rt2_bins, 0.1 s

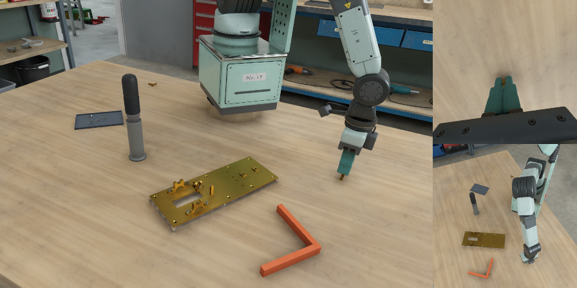R -135 442 34, 1 0 -100, -77 -64 0, 5. Camera 400 960 506, -28 -80 -53, -95 31 4

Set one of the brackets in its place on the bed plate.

0 135 128 135 128 128 135 254
